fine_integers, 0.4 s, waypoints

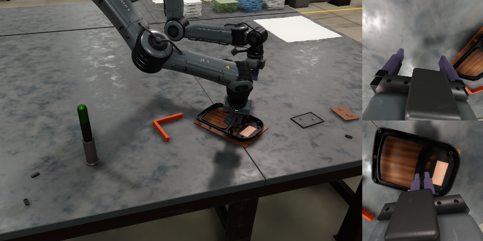R 467 2 62, -10 44 -89, 98 22 -1, 12. L 427 272 91, -1 0 -100, 0 -100 0, 94. Base. Camera 783 -1008 758, -40 72 -56, 87 49 0
46744,243,6202,-17208,-21394,-4036,1228,42733,27168,9141,-31409,-44,96,9400,0,0,0

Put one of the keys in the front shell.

46793,281,5868,-17232,-21397,-4069,958,42741,27164,9145,-31405,-39,93,9400,-7,-8,-2
